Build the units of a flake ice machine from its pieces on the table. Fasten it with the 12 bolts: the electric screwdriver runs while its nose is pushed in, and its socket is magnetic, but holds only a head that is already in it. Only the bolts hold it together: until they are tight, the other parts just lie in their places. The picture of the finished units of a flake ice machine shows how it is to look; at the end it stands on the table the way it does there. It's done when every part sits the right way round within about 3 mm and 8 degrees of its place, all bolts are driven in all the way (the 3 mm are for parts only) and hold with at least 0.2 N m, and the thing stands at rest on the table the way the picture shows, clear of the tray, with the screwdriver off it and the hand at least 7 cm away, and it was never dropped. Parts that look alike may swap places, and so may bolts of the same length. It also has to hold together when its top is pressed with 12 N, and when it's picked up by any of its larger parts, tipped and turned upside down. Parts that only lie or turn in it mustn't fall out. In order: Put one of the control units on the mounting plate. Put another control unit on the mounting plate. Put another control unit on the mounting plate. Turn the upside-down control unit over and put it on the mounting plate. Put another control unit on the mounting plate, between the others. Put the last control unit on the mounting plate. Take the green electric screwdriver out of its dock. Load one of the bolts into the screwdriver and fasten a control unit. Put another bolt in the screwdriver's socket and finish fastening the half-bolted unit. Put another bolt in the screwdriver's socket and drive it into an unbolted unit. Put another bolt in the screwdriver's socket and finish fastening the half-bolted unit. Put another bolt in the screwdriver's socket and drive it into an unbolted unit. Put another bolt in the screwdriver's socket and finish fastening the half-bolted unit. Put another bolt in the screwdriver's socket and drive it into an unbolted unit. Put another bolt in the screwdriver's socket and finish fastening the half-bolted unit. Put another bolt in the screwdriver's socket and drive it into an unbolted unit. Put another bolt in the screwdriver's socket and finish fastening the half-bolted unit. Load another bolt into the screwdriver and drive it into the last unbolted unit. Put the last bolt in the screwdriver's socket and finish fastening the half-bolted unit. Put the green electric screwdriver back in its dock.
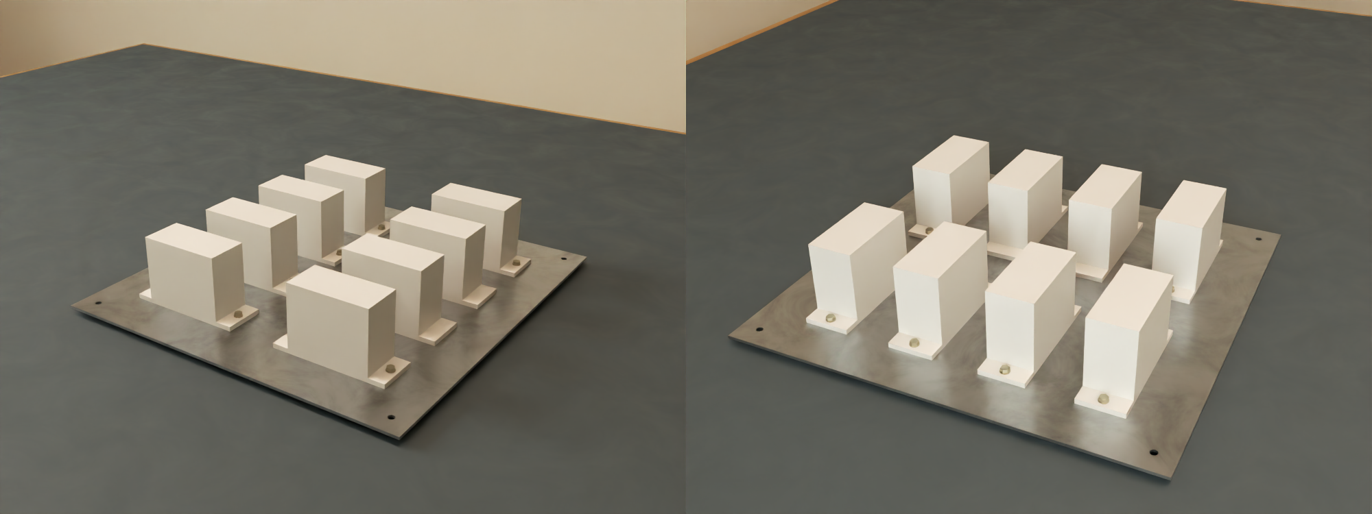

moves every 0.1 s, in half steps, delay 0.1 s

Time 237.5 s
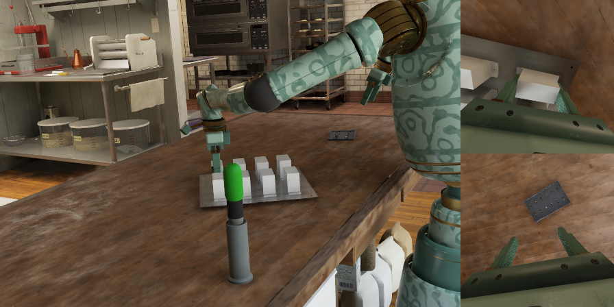C515 R616588724464590525554498584081e707529702 L481615624499600500495500600066e515548562

hold
hold
hold
L500492498
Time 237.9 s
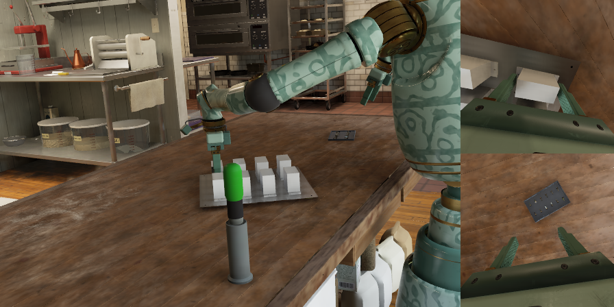C515 R616588724464590525554498584081e707529702 L481615624499600500495500600081e515548562

L498476498
L498462500
L500456500
L502458500
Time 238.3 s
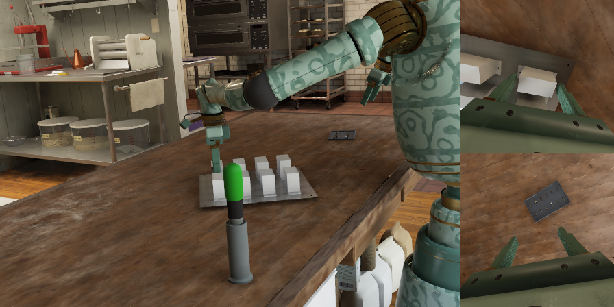C515 R616588724464590525554498584081e707529702 L480610624499600500495500600081e514546561

L502462498
L502472498
L502486500
hold
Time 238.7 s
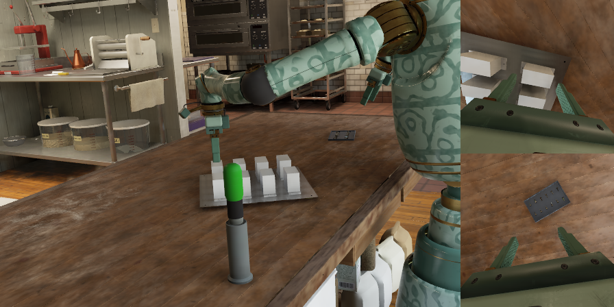C515 R616588724464590525554498584081e707529702 L481603624499600500495500600081e513543560

hold
hold
L500498498
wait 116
L498494494
L491478482
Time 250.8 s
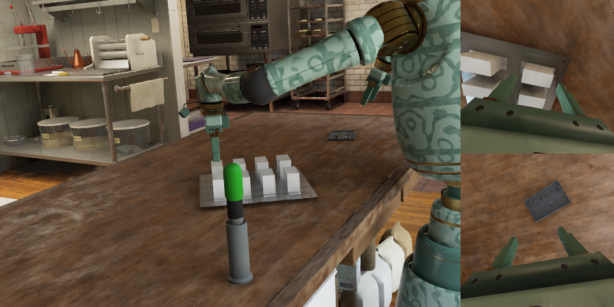C515 R616588724464590525554498584081e707529702 L481603624499600500495500600081e513543560

L484464463
L475456437500498500500
L468456419
L464458408500498500500
